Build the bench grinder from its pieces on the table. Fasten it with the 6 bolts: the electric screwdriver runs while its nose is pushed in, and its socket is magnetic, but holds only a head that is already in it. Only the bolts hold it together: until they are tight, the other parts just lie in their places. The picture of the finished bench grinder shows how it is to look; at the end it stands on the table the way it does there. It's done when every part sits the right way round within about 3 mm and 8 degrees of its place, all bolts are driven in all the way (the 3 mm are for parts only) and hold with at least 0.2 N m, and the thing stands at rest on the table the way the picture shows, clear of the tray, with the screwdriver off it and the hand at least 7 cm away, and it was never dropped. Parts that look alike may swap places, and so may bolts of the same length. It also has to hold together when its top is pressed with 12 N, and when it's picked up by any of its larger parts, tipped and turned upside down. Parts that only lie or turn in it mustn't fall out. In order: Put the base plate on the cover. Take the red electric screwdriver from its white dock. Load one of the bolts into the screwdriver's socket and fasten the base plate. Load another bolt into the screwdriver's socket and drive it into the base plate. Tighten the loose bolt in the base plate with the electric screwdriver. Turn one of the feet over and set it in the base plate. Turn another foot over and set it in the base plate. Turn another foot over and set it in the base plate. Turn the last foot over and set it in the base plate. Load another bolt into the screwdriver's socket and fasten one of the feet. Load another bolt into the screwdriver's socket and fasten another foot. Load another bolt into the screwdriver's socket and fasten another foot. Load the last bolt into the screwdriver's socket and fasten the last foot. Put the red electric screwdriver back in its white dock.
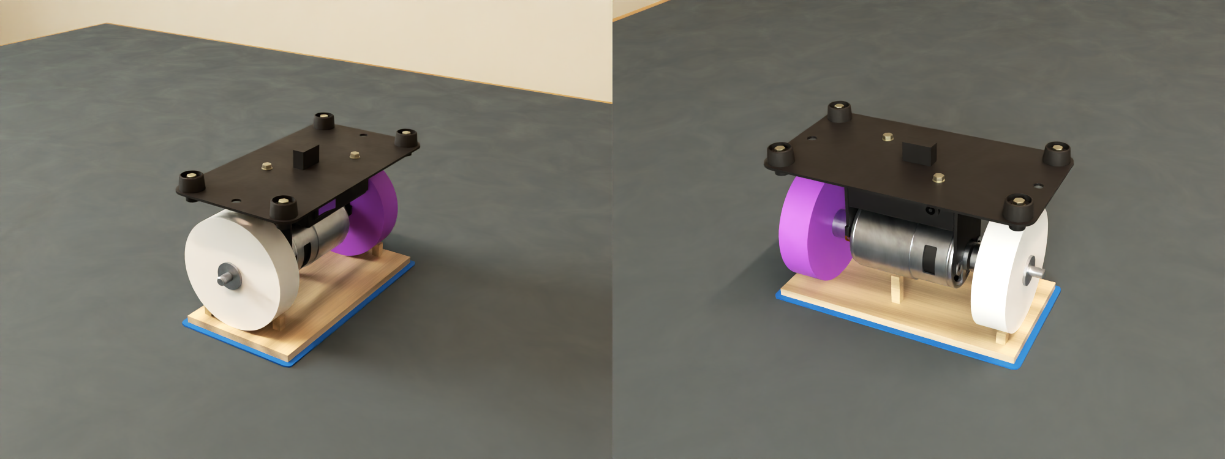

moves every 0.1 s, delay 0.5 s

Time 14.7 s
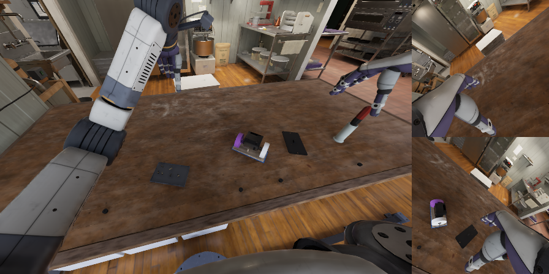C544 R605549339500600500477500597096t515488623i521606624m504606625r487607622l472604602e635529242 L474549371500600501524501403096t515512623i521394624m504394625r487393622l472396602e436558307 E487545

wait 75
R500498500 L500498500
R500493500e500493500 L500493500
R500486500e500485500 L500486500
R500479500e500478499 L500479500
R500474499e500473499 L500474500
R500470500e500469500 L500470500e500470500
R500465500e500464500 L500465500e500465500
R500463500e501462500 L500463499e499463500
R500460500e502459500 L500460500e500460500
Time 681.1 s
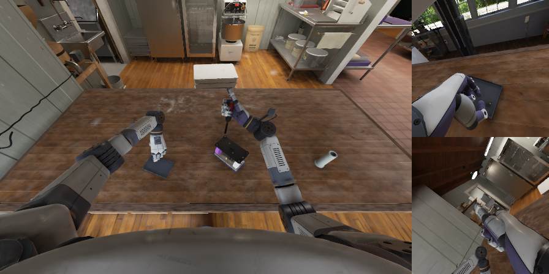C552 R512592363402482490492484598000t568594580i522539572m505532559r489530556l472538568e574627267 L428666345465593489468499595002t518466606i518441608m507457574r490459566l479461559e417595305 E500552

hold
hold
hold
hold
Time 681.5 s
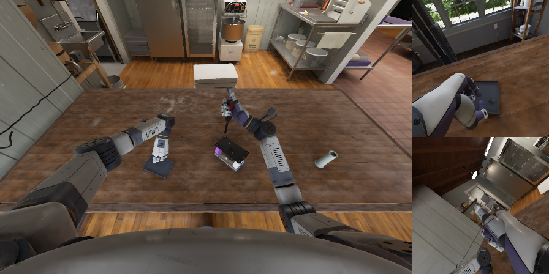C552 R512592363402482490492484598000t568594580i522539572m505532559r489530556l472538568e574627267 L430666345462592498493499600002t518466606i518441608m507457574r490459566l479461559e417592306 E500552

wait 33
L498502499500501501500
L497503499
L496505499500501500500
L496504500
L495504500500501500500
L495504500
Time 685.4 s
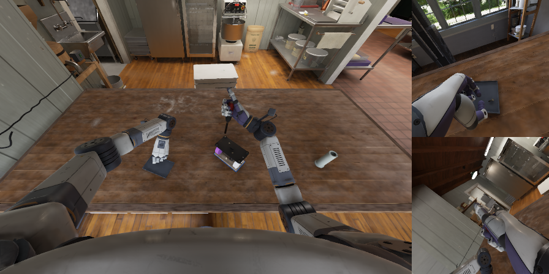C552 R512592363402482490492484598000t568594580i522539572m505532559r489530556l472538568e574627267 L430666345462592499495499600002t518466606i518441608m507457574r490459566l479461559e416592306 E500552

L495505499500501500500
L495505499500501500500
L495504500
L495504500500501500500
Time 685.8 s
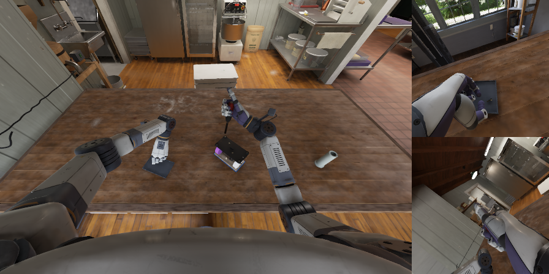C552 R512592363402482490492484598000t568594580i522539572m505532559r489530556l472538568e574627267 L428668345462592499496499600002t518466606i518441608m507457574r490459566l479461559e416593305 E500552

L495503500
L495504499500501500500
L496504499500501500500
L498505499
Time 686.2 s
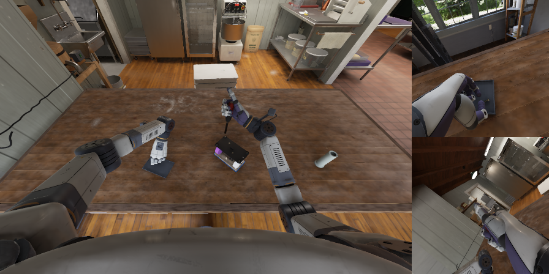C552 R512592363402482490492484598000t568594580i522539572m505532559r489530556l472538568e574627267 L426669345461592500498499600002t518466606i518441608m507457574r490459566l479461559e416593305 E500552

L499504500
L500504500
hold
L500503500
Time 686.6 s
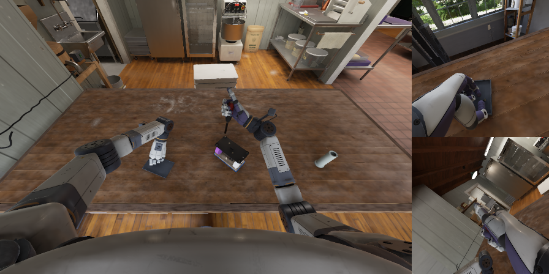C552 R512592363402482490492484598000t568594580i522539572m505532559r489530556l472538568e574627267 L425671345461592500499499600002t518466606i518441608m507457574r490459566l479461559e416594305 E500552

L500502500
L500503500
L500502500
L500503500
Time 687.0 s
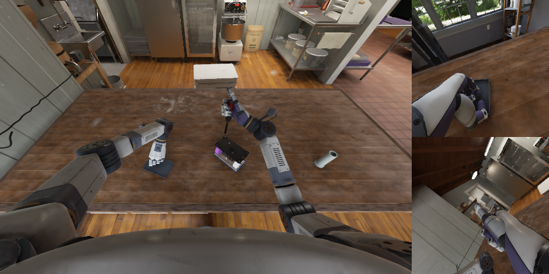C552 R512592363402482490492484598000t568594580i522539572m505532559r489530556l472538568e574627267 L424673345461592500500500600002t518466606i518441608m507457574r490459566l479461559e417594305 E500552

L500500500
hold
Lt499499501
hold
